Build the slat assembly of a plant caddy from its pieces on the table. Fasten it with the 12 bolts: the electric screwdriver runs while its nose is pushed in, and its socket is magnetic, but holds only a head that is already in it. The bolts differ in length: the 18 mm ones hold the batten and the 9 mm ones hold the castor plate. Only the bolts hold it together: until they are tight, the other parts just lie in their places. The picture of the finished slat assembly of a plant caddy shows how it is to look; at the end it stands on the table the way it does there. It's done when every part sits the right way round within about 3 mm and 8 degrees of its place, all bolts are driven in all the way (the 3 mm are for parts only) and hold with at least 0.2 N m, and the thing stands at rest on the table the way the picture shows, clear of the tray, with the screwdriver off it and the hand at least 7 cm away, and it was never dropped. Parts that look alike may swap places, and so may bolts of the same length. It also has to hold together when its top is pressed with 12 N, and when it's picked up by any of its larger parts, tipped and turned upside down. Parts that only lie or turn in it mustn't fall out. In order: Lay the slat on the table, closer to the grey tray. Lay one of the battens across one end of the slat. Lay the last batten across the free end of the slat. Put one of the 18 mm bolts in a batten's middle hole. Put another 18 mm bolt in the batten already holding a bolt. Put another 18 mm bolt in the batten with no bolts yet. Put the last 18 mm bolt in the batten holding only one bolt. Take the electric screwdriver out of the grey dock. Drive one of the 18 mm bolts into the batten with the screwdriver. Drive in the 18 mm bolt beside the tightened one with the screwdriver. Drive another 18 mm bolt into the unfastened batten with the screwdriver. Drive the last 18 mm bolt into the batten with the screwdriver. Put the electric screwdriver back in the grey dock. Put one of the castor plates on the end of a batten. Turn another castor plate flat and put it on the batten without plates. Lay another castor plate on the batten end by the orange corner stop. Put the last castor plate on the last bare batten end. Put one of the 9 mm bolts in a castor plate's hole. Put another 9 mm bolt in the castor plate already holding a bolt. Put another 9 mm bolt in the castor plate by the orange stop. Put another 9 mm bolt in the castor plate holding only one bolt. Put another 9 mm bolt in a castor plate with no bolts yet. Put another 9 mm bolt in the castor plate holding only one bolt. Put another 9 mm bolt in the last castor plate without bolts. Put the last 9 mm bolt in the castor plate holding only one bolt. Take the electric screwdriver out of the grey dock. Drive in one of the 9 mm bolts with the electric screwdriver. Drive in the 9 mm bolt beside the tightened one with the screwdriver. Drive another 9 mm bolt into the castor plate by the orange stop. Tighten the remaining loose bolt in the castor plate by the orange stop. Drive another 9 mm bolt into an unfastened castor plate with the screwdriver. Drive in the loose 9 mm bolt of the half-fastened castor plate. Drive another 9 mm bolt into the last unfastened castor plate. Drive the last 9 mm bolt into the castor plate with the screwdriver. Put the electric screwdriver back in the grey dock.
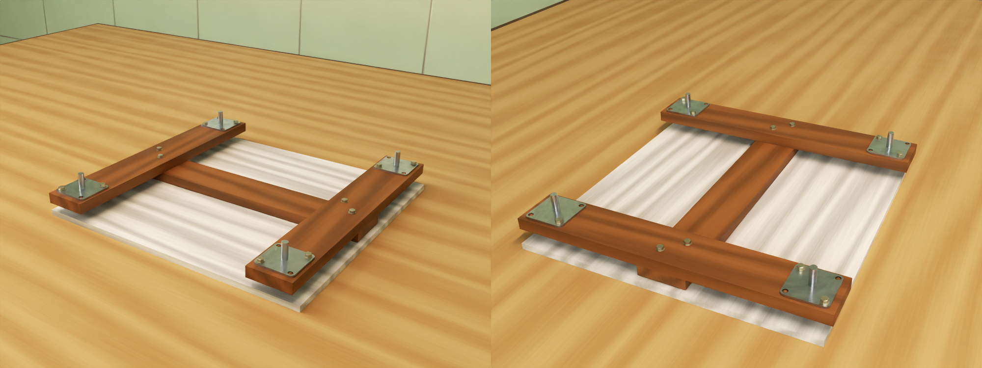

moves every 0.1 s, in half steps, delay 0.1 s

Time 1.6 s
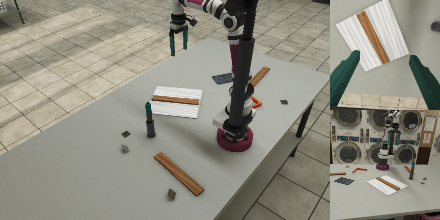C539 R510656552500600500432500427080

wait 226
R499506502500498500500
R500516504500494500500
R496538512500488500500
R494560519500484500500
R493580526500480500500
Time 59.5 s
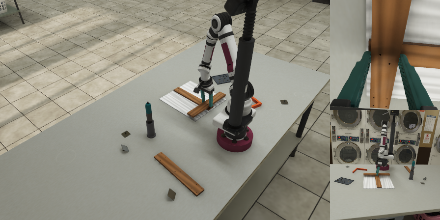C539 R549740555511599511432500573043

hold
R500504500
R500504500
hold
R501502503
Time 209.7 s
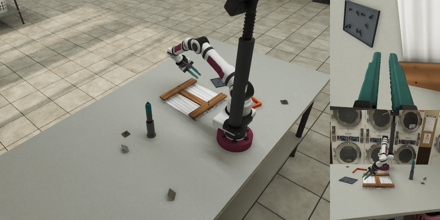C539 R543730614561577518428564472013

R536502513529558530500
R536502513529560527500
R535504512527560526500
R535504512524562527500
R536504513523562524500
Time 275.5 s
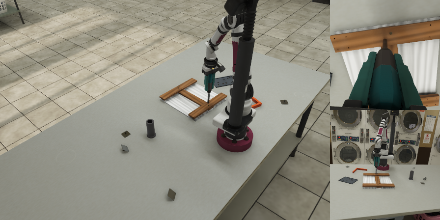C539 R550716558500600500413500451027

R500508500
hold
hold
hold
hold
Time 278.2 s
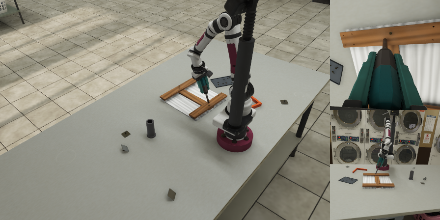C539 R544716554527595515417531454027

R488504493506500489500
R489504494505500491500
R491502495504500493500
hold
hold
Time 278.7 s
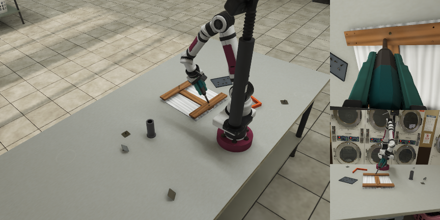C539 R541717553537591521421542456027

R500496500500500500500
R498494499
R497490501
R499488502
R498486504
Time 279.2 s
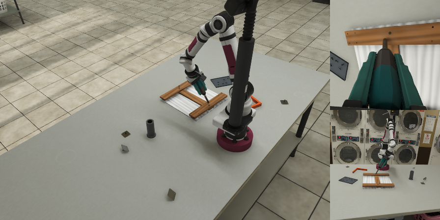C539 R541716553537591521421543456027

R491482513498500504500
R481478526496500507500
R468474546494500511500
R454474564491498516500
R445476577490496519500
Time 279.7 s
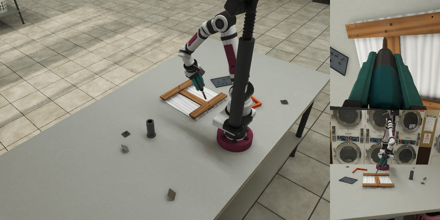C539 R537711558533593518419537455027

R440480586490494519500
R438486589490490519500
R437492586489486521500
R437498586489484521500
R439502587489484521500
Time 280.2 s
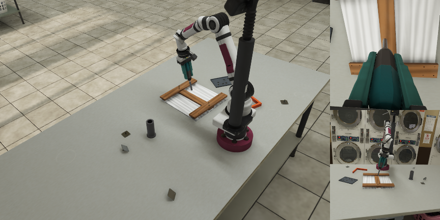C539 R522707579516598508418518446027

R445508577491484520500
R454510564493484517500
R468508542496490512500
R481506522499494506500
R491502509
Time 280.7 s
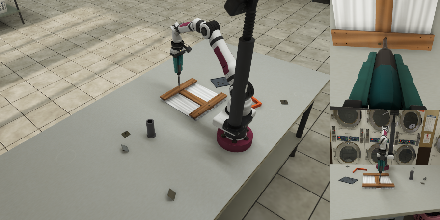C539 R510709596501600500424501435027

hold
hold
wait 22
R500500500
R503502499
R506508494
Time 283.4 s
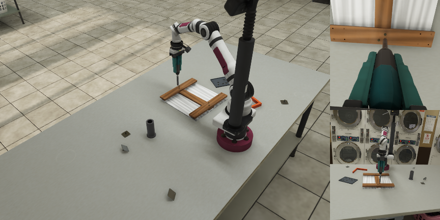C539 R509709598500600500425500434027

R509512491
R509514491
R506512494
R502508496
R500506500
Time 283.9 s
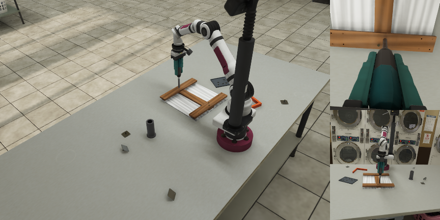C539 R510713596500600500425500434027

R500504500
R500506500
R500508500
R499508502
R499510502
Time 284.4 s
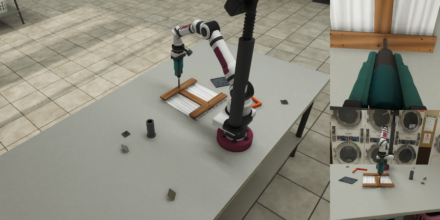C539 R510713596500600500425500434027

R500510500
R501512498
hold
R500510500
R500508500
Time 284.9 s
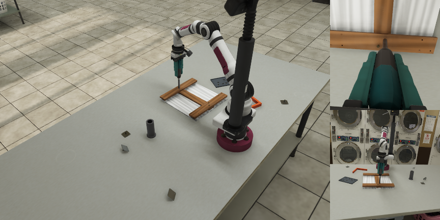C539 R510714596500600500425500434027

hold
hold
R500508500
hold
hold
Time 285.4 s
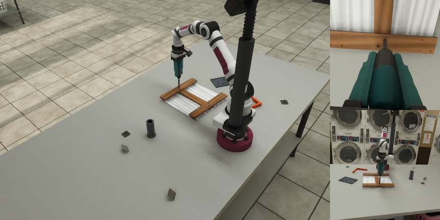C539 R510715596500600500425500434027

R501508498
hold
hold
hold
hold
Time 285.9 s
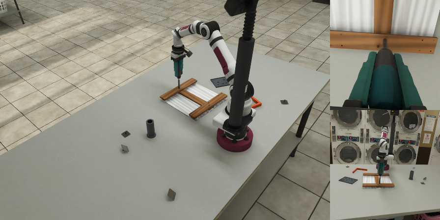C539 R510715596500600501425500434027

hold
R500508500
hold
R500508500
hold
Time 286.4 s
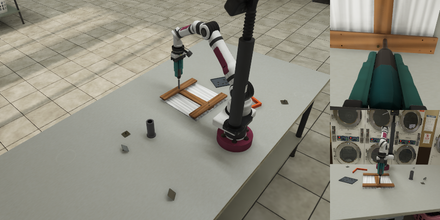C539 R510715596500600500425500434027

R502508501
R502510501
hold
R500508500
R500508500
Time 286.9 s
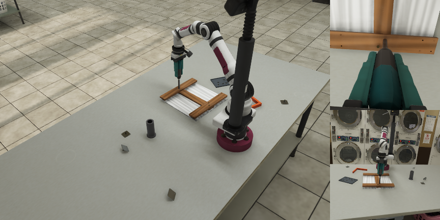C539 R510715596500600500425500434027

hold
hold
R500508500
hold
hold
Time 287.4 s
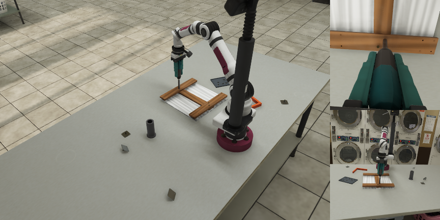C539 R510715596500600500425500434027

R500508500
hold
R500508500
hold
R500508500
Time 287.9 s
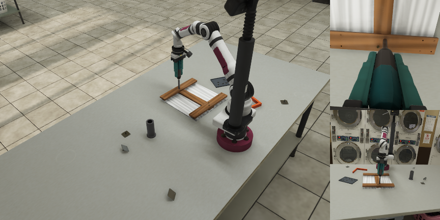C539 R510716596500600500425500434027

hold
R500510500
hold
hold
hold
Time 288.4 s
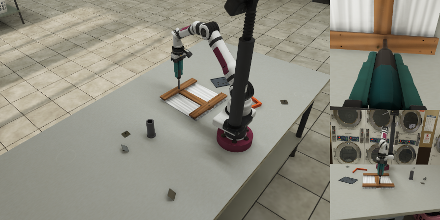C539 R510716596500600500425500434027

R501508498
hold
hold
hold
hold
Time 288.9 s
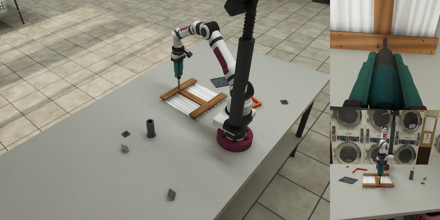C539 R510716596500600501425500434027

hold
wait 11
R500504500
R502500501
R502498501499500502500
R504498502497500505500
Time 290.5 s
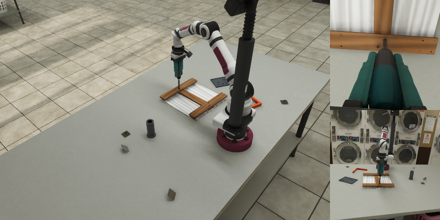C539 R510715596500600500425500434027

R506500506494500506500
R508502507493500510500
R511502508490502510500
R511502508490502510500
R511504508490500510500
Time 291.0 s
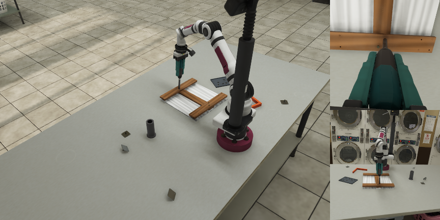C539 R512715597493600495425491435027

R509504509490500510500
R510504510489500512500
R510504510489500512500
R510504507491500513500
R510504507492500511500
